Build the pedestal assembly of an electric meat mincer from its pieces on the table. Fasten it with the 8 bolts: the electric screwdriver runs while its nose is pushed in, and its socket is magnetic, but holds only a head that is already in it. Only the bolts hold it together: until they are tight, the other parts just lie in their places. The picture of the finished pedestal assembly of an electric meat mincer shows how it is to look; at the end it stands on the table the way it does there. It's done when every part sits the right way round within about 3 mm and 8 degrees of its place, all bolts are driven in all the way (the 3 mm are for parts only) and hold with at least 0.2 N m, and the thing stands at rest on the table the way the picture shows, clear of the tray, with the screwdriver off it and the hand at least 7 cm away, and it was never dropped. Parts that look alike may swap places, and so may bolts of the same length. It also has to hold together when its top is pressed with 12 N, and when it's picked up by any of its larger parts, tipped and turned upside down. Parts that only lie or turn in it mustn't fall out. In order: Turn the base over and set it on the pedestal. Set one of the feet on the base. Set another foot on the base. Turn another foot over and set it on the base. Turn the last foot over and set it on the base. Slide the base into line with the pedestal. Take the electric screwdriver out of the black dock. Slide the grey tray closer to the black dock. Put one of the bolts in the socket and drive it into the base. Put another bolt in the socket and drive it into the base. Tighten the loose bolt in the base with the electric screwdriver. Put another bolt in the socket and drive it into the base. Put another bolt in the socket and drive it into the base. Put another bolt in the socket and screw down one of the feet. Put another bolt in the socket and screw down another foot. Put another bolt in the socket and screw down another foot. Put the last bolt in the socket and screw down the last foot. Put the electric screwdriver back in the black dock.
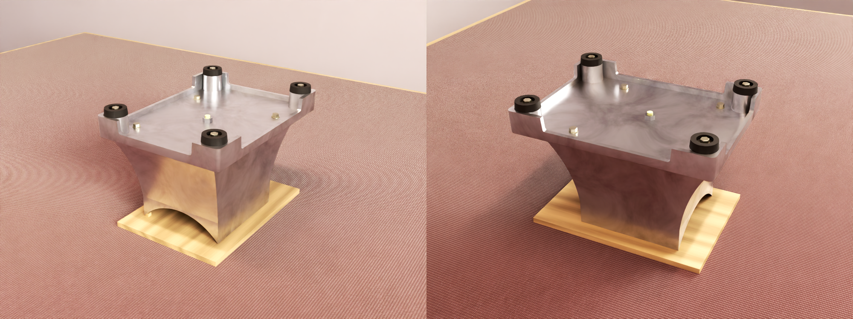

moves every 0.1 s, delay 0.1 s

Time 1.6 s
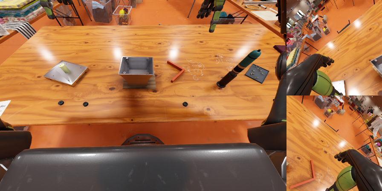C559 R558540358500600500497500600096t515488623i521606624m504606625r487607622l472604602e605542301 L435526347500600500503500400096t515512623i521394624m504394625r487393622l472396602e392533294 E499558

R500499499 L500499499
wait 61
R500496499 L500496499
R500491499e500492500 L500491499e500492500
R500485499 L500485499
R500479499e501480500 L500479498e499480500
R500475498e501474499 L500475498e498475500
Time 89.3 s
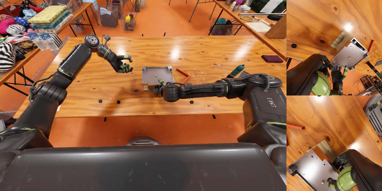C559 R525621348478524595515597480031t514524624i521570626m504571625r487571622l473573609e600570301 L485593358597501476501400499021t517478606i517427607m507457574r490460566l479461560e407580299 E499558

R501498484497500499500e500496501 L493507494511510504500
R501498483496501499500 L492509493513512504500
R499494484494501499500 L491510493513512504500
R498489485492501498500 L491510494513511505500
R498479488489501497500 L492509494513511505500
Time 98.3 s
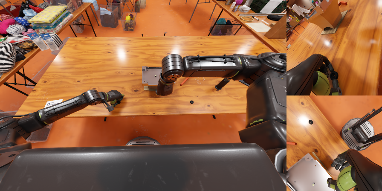C559 R525604334486562577523578442031t514524624i521570626m504571625r487571622l473573609e596554308 L455652330500600500438501422011t518472605i518434606m507457570r490460562l479460556e381588265 E499558

Lm500500497r500500497l500500498
L501500499i500502500m500500497l500500498
Lt500498500m500500497r499499498
L500500499t500499500i500501500m500499499l499499499
Lt500500501m500499501r500499501l500499501
Lt500498500i500502500m500500503l500500502
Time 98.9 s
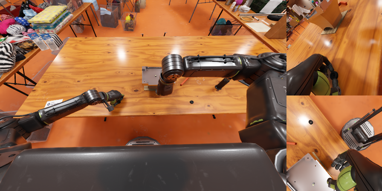C559 R525604334486562577523578442031t514524624i521570626m504571625r487571622l473573609e596554308 L455652330500600501438501422010t517470605i518435607m507456565r490459558l479459553e381588265 E499558

Lt501496499i501505499m500500501l500500501
Lt501495498m500500498r500499498l500500499
Lt501494498i501506498l500499498
Lm500500497r499499498l500499498
Lm500499498r499499498
Ll500500499
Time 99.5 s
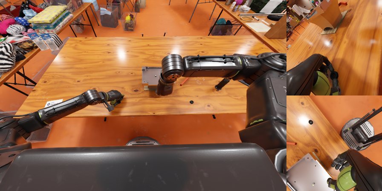C559 R525604334486562577523578442031t514524624i521570626m504571625r487571622l473573609e596554308 L455652330500600501438501422010t518471606i518435607m507456564r490458557l478458552e381588265 E499558

hold
hold
Le506516490
hold
hold
R501497499 L501498499t500494498
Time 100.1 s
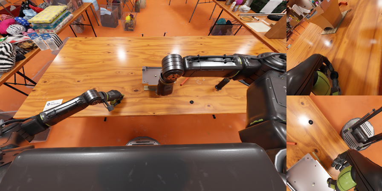C559 R525604334486562577523578442031t514524624i521570626m504571625r487571622l473573609e596554308 L455652330501600500438501422010t518470606i518435607m507455563r490457556l478459551e382592262 E499558

R501493499 L500493499
R501488499 L500486499
R501485499 L500480499
R500486499 L500477498
R500489499 L500475498
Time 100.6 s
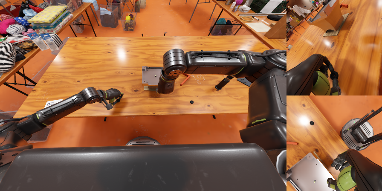C559 R526599334486562577523578442031t514524624i521570626m504571625r487571622l473573609e596552308 L455646330500600501438501422010t517470606i518435607m507455563r490457556l478459551e381590263 E499558

R500492499 L500477499
L500483499
L500489499
hold
hold
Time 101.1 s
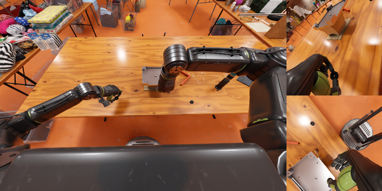C559 R525597334486562577523578442031t514524624i521570626m504571625r487571622l473573609e596550308 L454637330500600501438501422010t517470606i518435607m507455563r490457556l478459551e379586263 E499558

hold
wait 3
B502498500
B508489500
B517476500
B525465501
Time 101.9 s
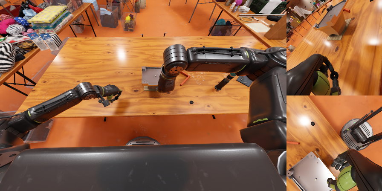C558 R526596335486562577524578442031t514524624i521570626m504571625r487571622l473573609e597550309 L455637330501600501438501422010t517470606i518435607m507455563r490457556l478459551e381586265 E499558

B529459501
B529459500
B525466500
B517477501
B507490501
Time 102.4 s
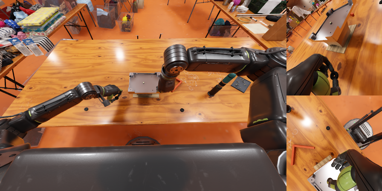C559 R525597334485562577523578441031t514524624i521570626m504571625r487571622l473573609e594550307 L454637329500600500438500422010t517470606i518435607m507455563r490457556l478459551e377586262 E499558

hold
hold
hold
hold
hold
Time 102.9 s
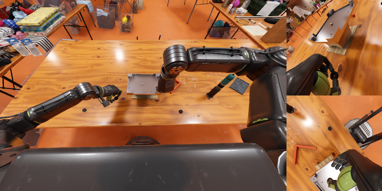C558 R525596334486562577524578442031t514524624i521570626m504571625r487571622l473573609e597550309 L455637330501600501438501422010t517470606i518435607m507455563r490457556l478459551e380586264 E499558

hold
hold
hold
hold
hold
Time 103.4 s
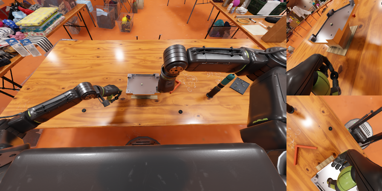C559 R525597334486562577523578442031t514524624i521570626m504571625r487571622l473573609e596550308 L455637330500600500438501422010t517470606i518435607m507455563r490457556l478459551e379586263 E499558

hold
hold
hold
hold
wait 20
L501494502
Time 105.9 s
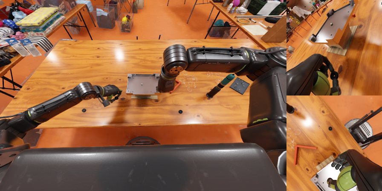C559 R525597334486562577523578442031t514524624i521570626m504571625r487571622l473573609e596550308 L454637330500600500438501422010t517470606i518435607m507455563r490457556l478459551e379586263 E499558

L502488505500501501500
L503479510500502502500
L503471515500503502500
L505466521500505501500
L508464525500506501500
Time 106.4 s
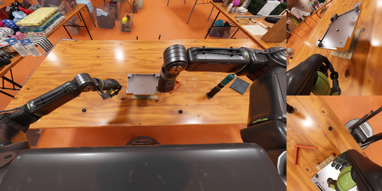C559 R525597334486562577523578442031t514524624i521570626m504571625r487571622l473573609e596550308 L455628335498600501435499424010t517470606i518435607m507455563r490457556l478459551e381584269 E499558

L513465528500507501500
L516469529500508501500
L519473529500510500500
L522476529500511499500
L525479529500511499500
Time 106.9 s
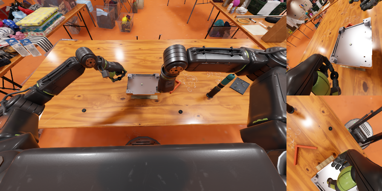C559 R525597334486562577523578442031t514524624i521570626m504571625r487571622l473573609e596550308 L463611351497600500424498435010t517470606i518435607m507455563r490457556l478459551e390581285 E499558

L526483529500511498500
L521493523500508498500
L514504514501505499500
L507510507
L501510502
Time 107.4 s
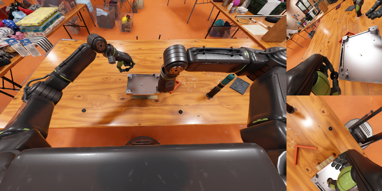C559 R525597334486562577523578442031t514524624i521570626m504571625r487571622l473573609e595550307 L473607363500600500415500447010t517470606i518435607m507455563r490457556l478459551e403578298 E499558

L499506500500500500500
hold
hold
hold
hold
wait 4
